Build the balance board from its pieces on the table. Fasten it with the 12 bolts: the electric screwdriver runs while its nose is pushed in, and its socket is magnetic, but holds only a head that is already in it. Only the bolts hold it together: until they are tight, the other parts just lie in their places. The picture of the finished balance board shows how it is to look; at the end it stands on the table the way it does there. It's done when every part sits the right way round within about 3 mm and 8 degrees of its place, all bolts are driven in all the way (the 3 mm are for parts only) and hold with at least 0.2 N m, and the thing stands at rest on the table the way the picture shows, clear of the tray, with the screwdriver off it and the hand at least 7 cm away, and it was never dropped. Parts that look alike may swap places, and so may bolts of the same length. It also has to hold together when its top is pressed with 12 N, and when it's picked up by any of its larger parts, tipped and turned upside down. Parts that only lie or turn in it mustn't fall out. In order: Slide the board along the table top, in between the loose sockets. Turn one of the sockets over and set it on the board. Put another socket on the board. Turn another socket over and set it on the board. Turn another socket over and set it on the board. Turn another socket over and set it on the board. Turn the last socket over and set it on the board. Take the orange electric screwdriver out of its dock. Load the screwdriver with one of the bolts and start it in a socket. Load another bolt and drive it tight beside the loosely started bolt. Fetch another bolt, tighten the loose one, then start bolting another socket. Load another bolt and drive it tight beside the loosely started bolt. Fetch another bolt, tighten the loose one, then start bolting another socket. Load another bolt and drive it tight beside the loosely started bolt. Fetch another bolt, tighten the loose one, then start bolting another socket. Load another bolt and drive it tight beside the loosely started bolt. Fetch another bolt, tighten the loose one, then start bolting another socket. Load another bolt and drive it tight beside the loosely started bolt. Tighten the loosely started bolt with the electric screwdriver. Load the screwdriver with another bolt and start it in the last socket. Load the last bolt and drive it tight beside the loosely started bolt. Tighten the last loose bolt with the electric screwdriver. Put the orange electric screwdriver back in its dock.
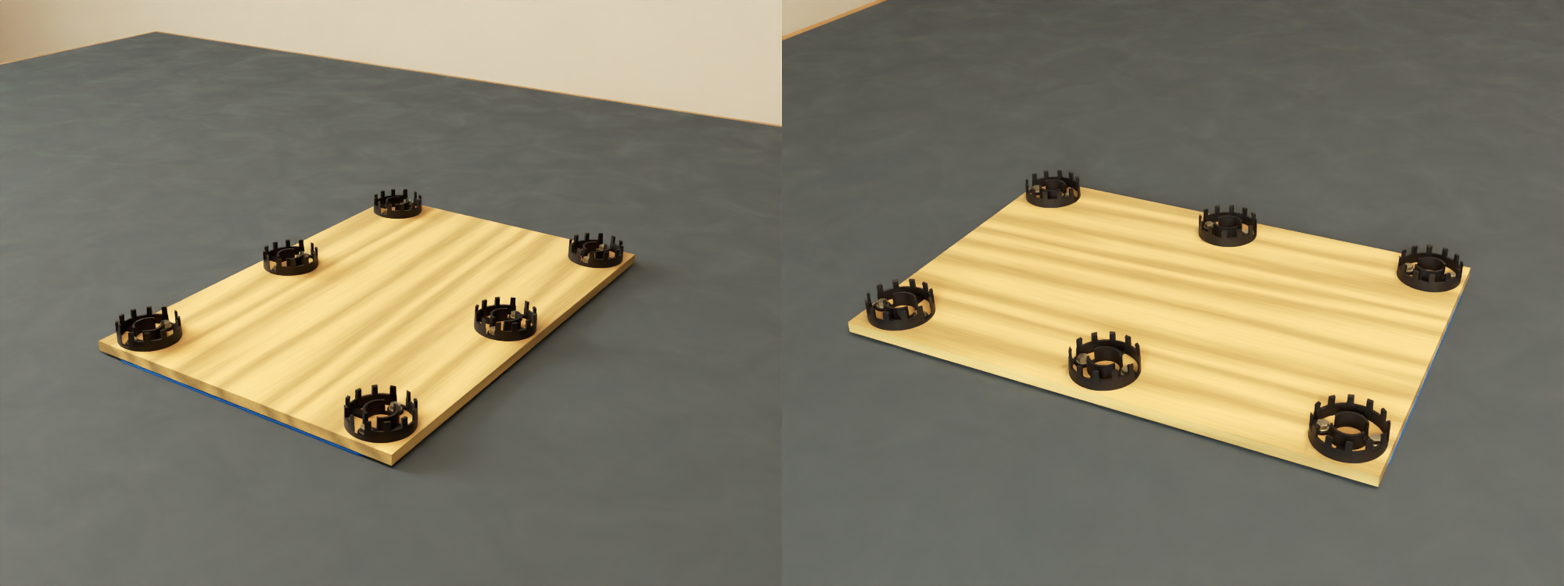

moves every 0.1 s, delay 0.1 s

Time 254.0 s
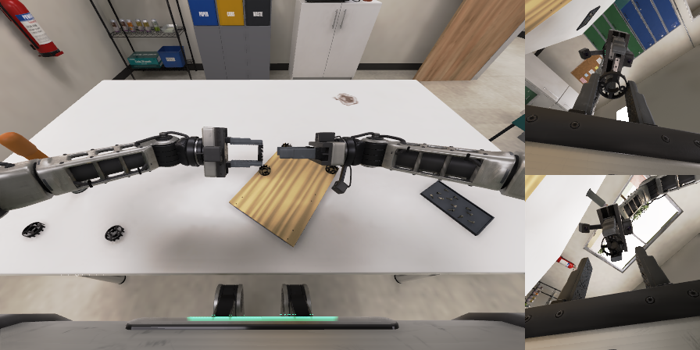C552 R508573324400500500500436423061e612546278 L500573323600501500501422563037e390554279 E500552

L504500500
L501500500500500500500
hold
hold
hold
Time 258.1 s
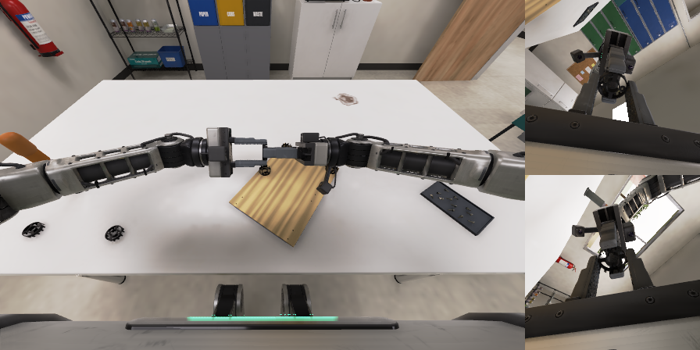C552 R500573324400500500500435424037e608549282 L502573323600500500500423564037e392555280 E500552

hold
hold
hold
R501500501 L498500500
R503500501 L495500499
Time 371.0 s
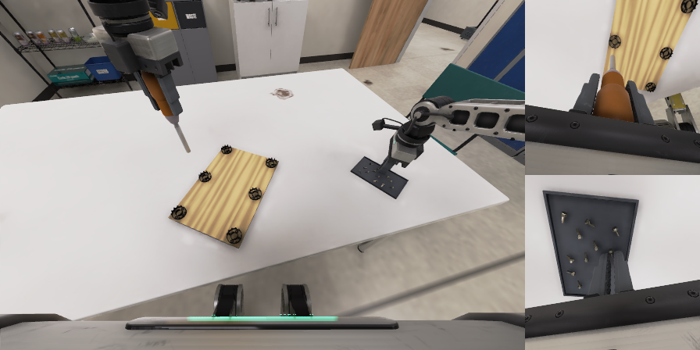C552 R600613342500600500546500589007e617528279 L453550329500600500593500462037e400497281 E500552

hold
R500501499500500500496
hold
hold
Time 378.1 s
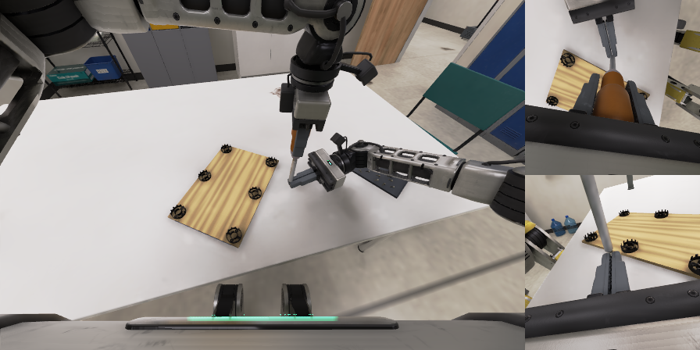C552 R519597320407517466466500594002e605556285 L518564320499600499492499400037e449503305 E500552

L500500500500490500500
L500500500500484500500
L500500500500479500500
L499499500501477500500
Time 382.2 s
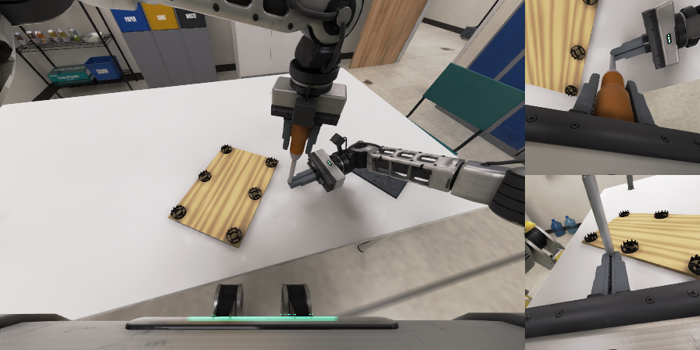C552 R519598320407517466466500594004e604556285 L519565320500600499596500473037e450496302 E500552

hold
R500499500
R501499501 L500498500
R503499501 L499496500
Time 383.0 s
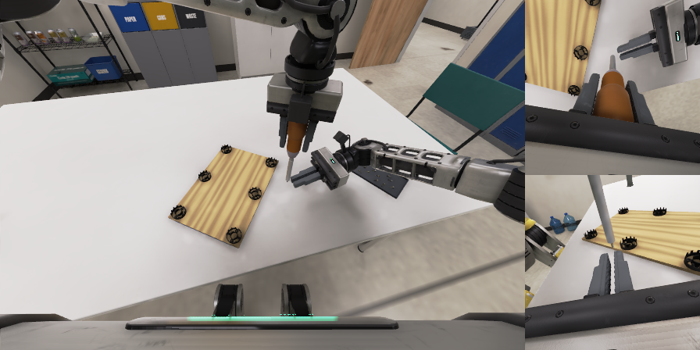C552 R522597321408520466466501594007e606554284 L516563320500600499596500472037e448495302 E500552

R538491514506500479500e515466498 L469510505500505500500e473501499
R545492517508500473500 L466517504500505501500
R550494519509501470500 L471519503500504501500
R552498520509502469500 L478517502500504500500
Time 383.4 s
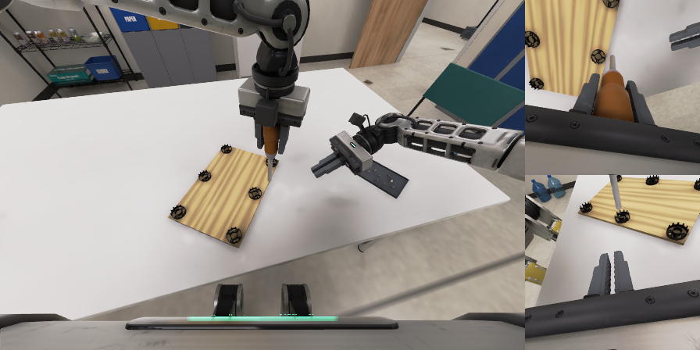C552 R541593329422556471467503594007e613537283 L501569322499600499594500465037e434497302 E500552

R553501521509502470500 L486513501
R554504521509501470500e502477500 L493507500500501500500
R555508521510502469500 L498503500
R554509521510502470500 L500501500
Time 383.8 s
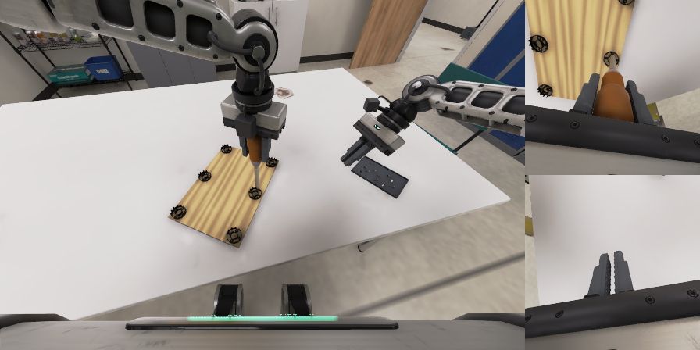C552 R562594337450585482471503596007e615529282 L496574323500600499592500462037e430499302 E500552

R549512519509502472500 L500500500
R541517517508501476500 L500500501
R531520513506501482500
R519521507504501489500 L500500500
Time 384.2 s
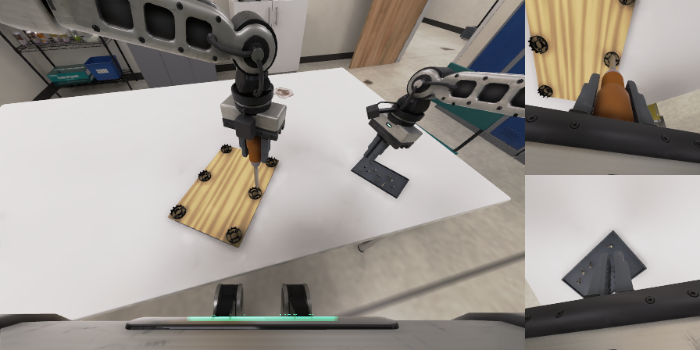C552 R585599346492600497476501597007e613525283 L496574323500600499592500462037e430499302 E500552

R509517503502500494500
R503512501e497500503
R500507500
hold
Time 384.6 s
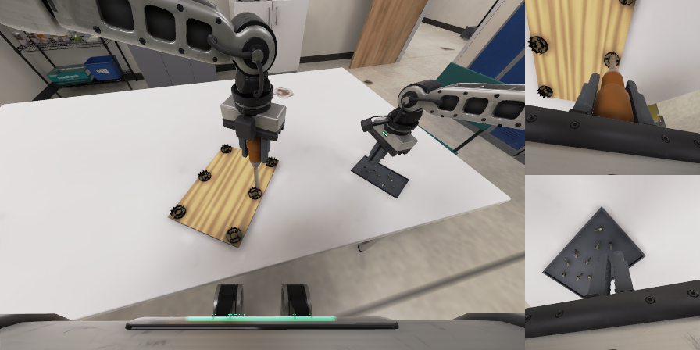C552 R589606348500600500476500597007e612526285 L496574323500600499592500462037e430499302 E500552

hold
R500500500
R500500500
hold
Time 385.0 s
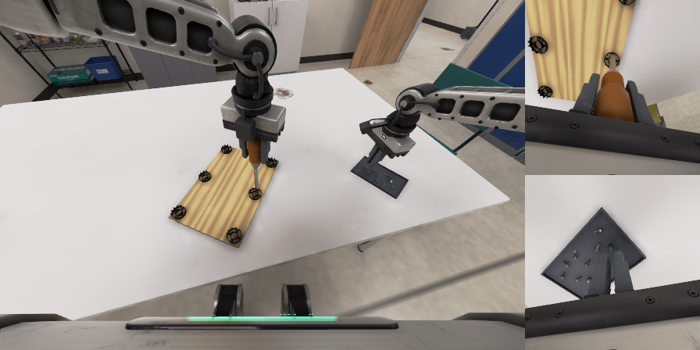C552 R589607348500600500476500597007e612526284 L496575323500600499592500462037e430499302 E500552

hold
hold
hold
hold
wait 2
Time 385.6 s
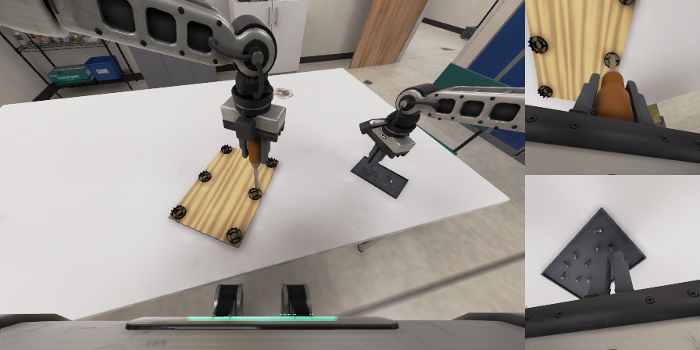C552 R589607348500600500476500597007e612526284 L496575323500600499592500462037e430499302 E500552

hold
hold
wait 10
R500501500 L500500500
R500503500501501500500 L500501500
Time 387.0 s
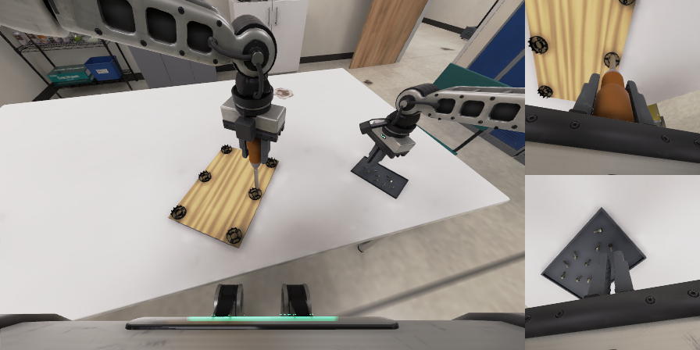C552 R589607348500600500476500597007e612526285 L496575323500600499592500462037e430499302 E500552

R500506500501502500500 L500503499
R500508500500503500500 L500504499
R500509501 L500504500
R500507501 L500503500
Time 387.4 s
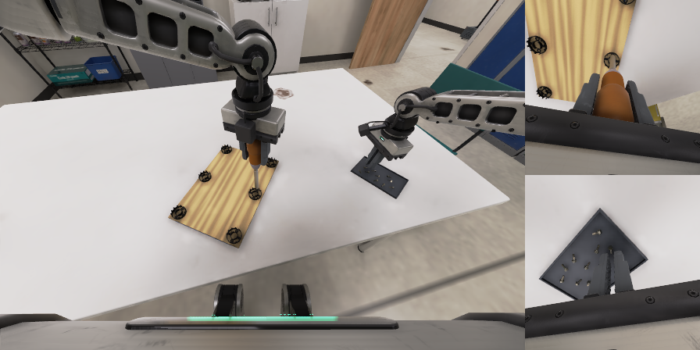C552 R589610348500600500479500598007e612528285 L496577323500600499592500462037e430500302 E500552

R500505500 L500502500
R500503499
L500500501
R500500500
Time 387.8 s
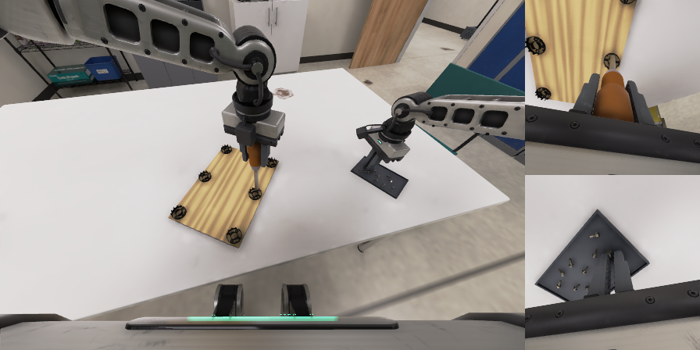C552 R589612348500600500479499598007e612529285 L496578323500600499592500462037e431501303 E500552

hold
hold
L500500500
hold
L501500499
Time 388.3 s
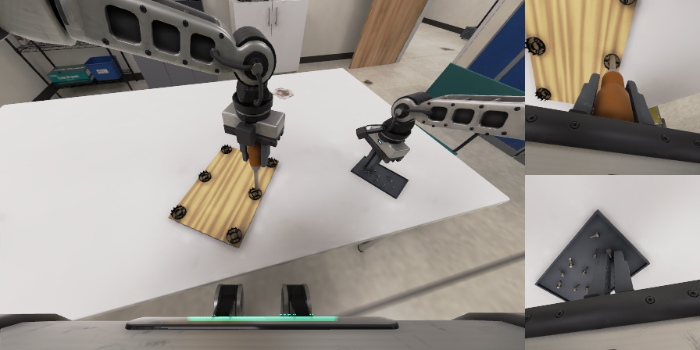C552 R589612348500600500479500598007e612529285 L496578323500600499592500462037e431501303 E500552

L501500499
L500500500
L499501500
hold
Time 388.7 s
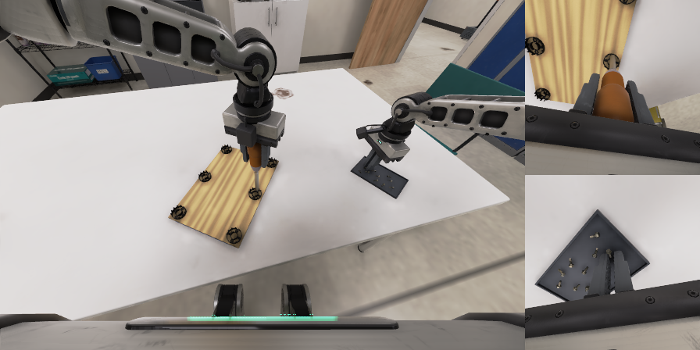C552 R589612348500600500479499598007e612529285 L496578323500600499592500462037e431501303 E500552

hold
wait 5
R500500500500500500503
R500500500500500500503
R500501500500500500496 L500500500
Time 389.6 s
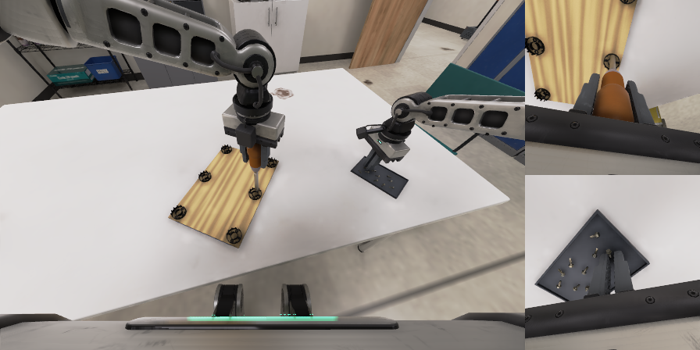C552 R589612348500600500479499598010e612529285 L496579323500600499592500462037e431501303 E500552

hold
hold
hold
hold
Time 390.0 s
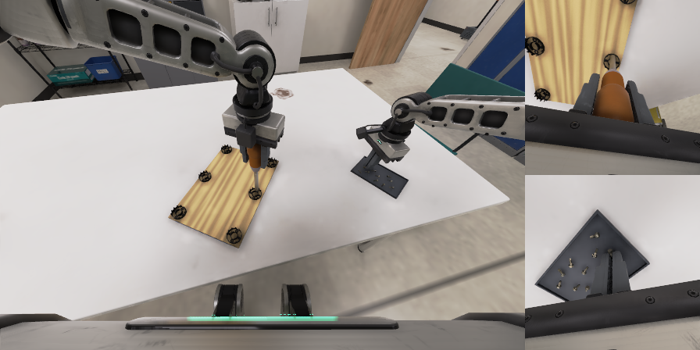C552 R589612348500600500479500598003e612529285 L496579323500600499592500462037e431501303 E500552

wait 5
R500500500500500500495
hold
hold
hold
hold
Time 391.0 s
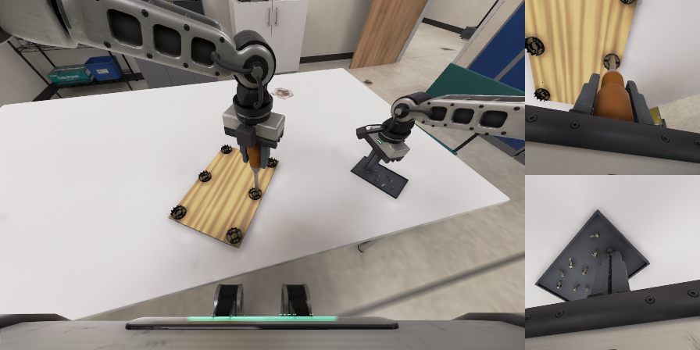C552 R589612348500600500479500598002e612529285 L496579323500600499592500462037e431501303 E500552

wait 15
R500498500
R500495500
R497490499500500502500 L501500500
R491486497499500505500
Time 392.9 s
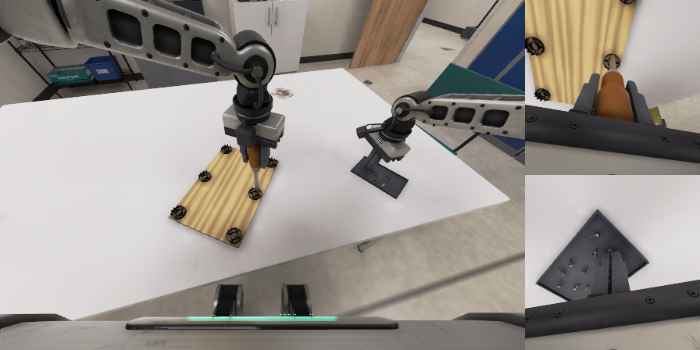C552 R589610348499600500479499598002e612528285 L496579323500600499592500462037e431501303 E500552

R482482493497499509500 L500500500
R474479490495498513500 L500500500
R464480487493498519500 L500500499
R457483484492498523500
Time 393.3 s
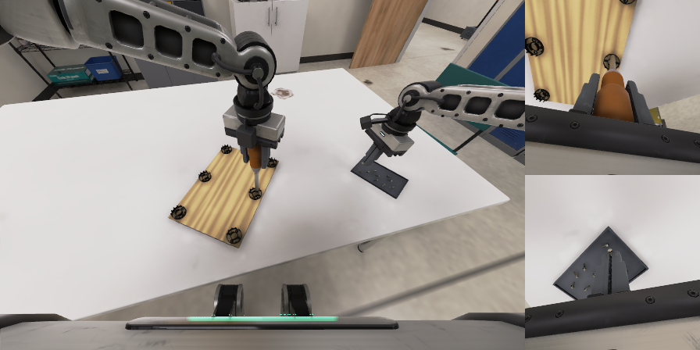C552 R582603345487599496478501598002e613527283 L496579323500600499592500462037e431502303 E500552

R454486481492497524500 L500500500
R452488479492497525500 L500500501
R450490479492498526500e499511500
R450493480492498526500 L499500501e500500499
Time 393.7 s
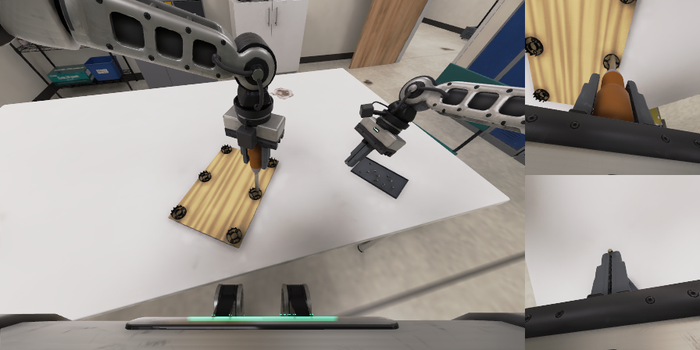C552 R559596336449584482472504596002e614531282 L496580323500600499592500462037e431501303 E500552

R450496481492498526500e496519504 L499500500
R451499481492498526500 L500499498
R453499484494498526500 L501500499
R456504483494499525500
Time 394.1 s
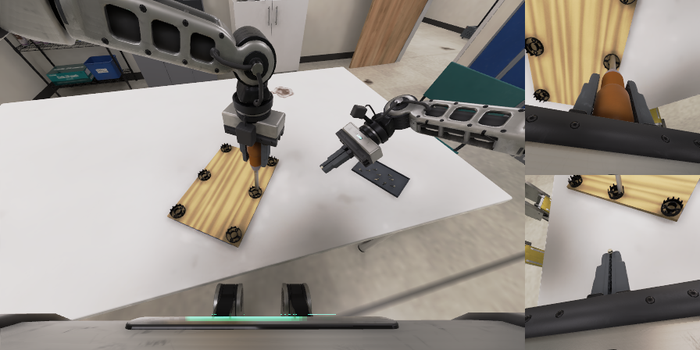C552 R539593328425560472468504595002e613537283 L496578323500600499592500462037e431501303 E500552

R461507485494500522500 L501500501
R468508488495500518500
R478507492497500513500
R487505495498500508500
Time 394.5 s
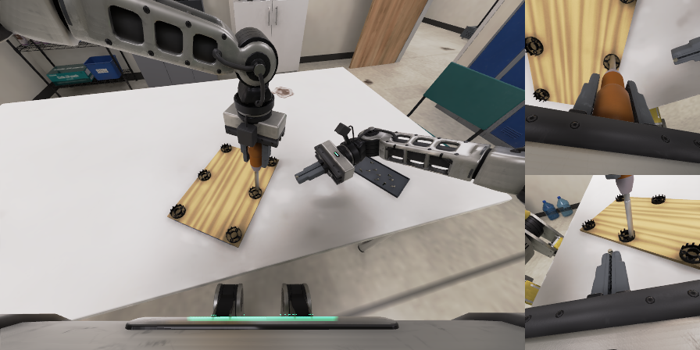C552 R521596321409527467466501594002e606552285 L496578323499600499592500462037e431501303 E500552

R494502498499500504500
hold
hold
hold
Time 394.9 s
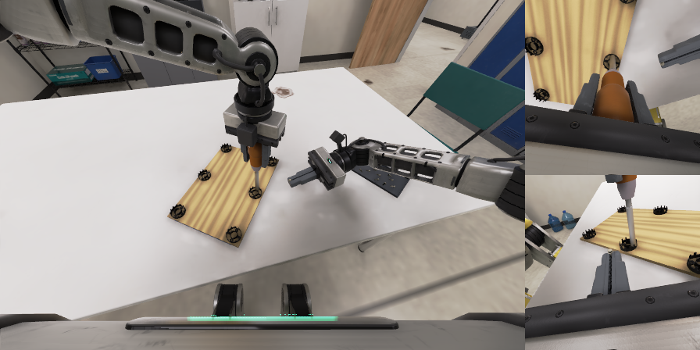C552 R519597320408521467466500594002e605554285 L496578323499600499592500462037e431501303 E500552

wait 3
L500500500
L500499500
L500498500
hold
L500498500
hold
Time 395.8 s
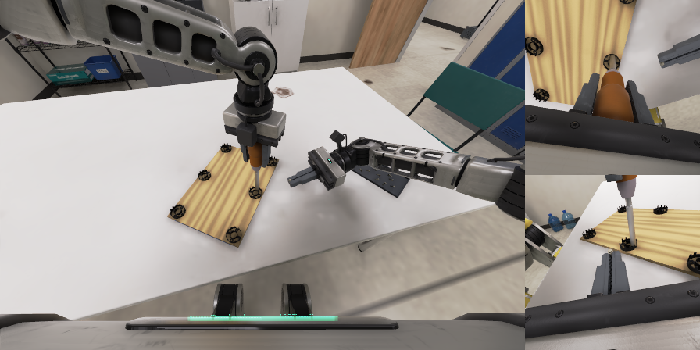C552 R519597320408521467466500594002e605554285 L496578323500600499592500462037e431501303 E500552

hold
L500500501
hold
L499500500
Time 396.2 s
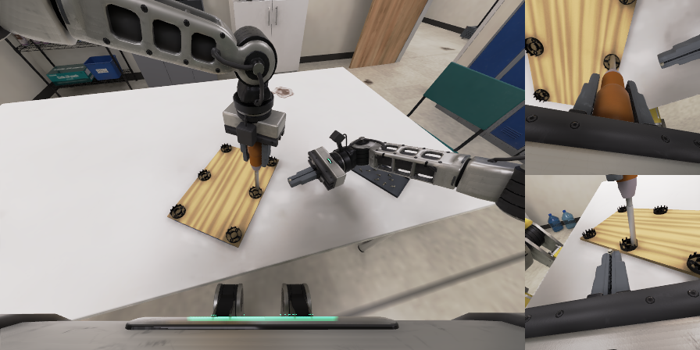C552 R519597320408521467466500594002e605554285 L496578323500600499592500462037e431501303 E500552

L499499499
L500499498
L501500499
L501500500
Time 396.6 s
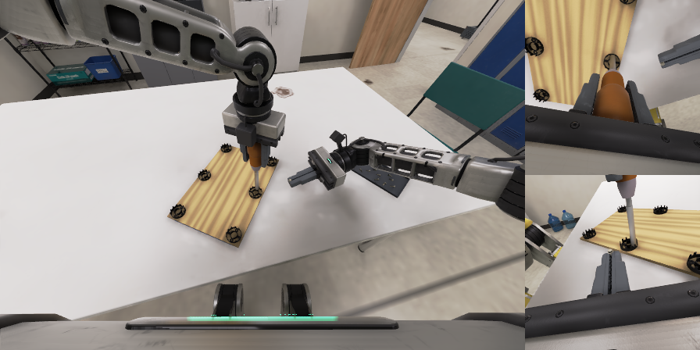C552 R519597320408521467466500594002e605554285 L496578323500600499592500462037e431501303 E500552

L500500501
hold
L499501500
hold
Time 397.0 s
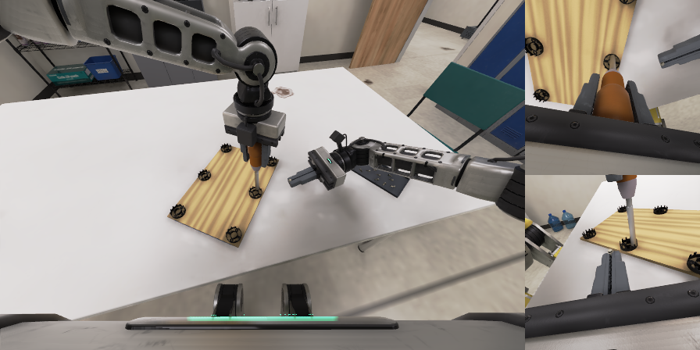C552 R519597320408521467466500594002e605554285 L496578323500600499592500462037e431501303 E500552

hold
L500502500
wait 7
L500503500
L500504500
L500505500
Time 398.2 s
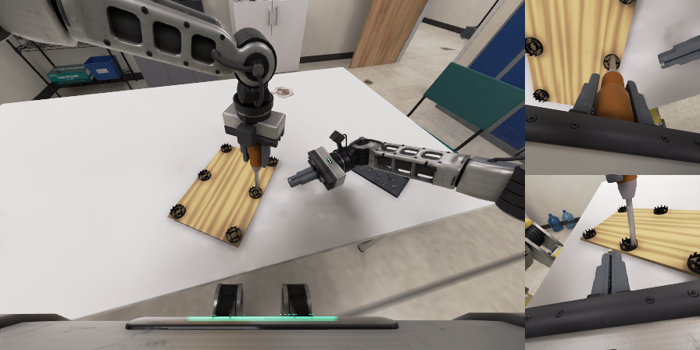C552 R519597320408521467466500594002e605554285 L496579323500600499592500462037e431501303 E500552

R500500500 L500505500
L500505500
hold
hold
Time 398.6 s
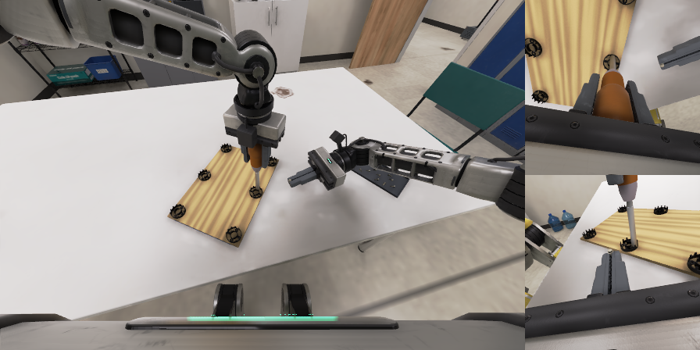C552 R519597320408521467466500594002e605554285 L496579323500600499592500462037e431501303 E500552

L498505500
L499505500
L499503500
L499500500
